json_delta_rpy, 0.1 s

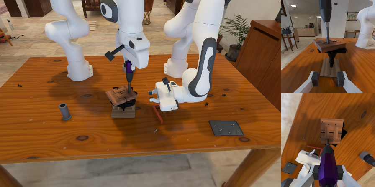R 478 5 316, -7 -6 -100, -85 -51 9, 32. L 465 112 120, 0 -100 -1, -100 0 0, 36. Camera 1118 3 669, -78 6 -63, 7 100 1

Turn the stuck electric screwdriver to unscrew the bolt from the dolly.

{"right": {"grip": 0.00}}
